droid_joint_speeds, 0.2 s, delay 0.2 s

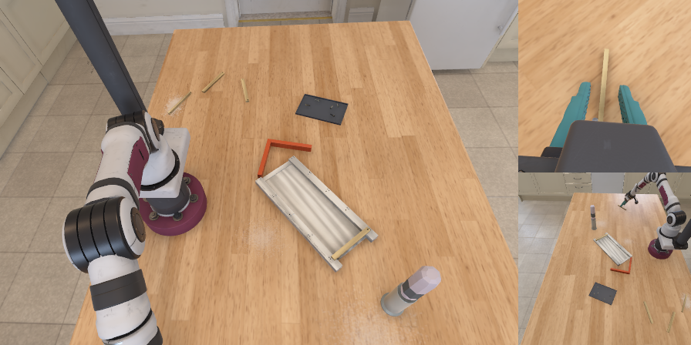R joints 71 59 75 33 24 -65, 254 -560 797, 37 -38 -85, -72 -69 0, 34. Camera 282 -392 1489, -7 57 -82, 100 3 -6

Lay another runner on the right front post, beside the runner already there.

[-0.02, 0.10, -0.11, -0.03, 0.00, 0.05, 0.77]
